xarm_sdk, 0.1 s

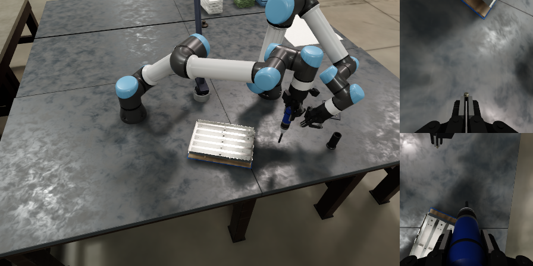R 521 252 287, 0 -3 -100, 100 1 -1, 38. L 442 426 100, -28 -45 -85, -93 -8 35, 2. Camera 1227 -321 1076, -65 16 -74, 24 97 0
right.set_servo_cartesian([521.1, 251.7, 287.4, -179.7, 1.6, 90.4])
right.set_gripper_position(375)
left.set_servo_cartesian([442.0, 426.2, 99.8, 157.6, -23.3, -75.7])
left.set_gripper_position(16)

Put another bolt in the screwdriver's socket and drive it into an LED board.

right.set_servo_cartesian([520.9, 251.6, 288.7, -179.7, 1.6, 90.4])
right.set_gripper_position(3)
left.set_servo_cartesian([465.0, 388.8, 91.6, 155.6, -35.2, -81.7])
left.set_gripper_position(0)
